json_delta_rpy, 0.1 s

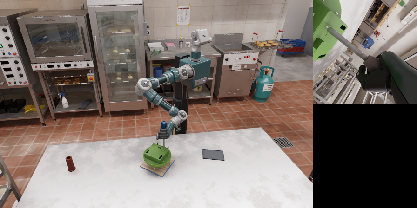R 293 -585 241, -49 -87 -11, 87 -47 -15, 0, tips 35 63 103, 20 36 69, 5 35 69, -9 31 65, -22 30 63. Base. Camera 1152 -1187 1069, -70 51 -50, 60 80 -2

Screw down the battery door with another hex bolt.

{"arm": {"position": {"x": 1.4, "y": -0.1, "z": 0.0}}}
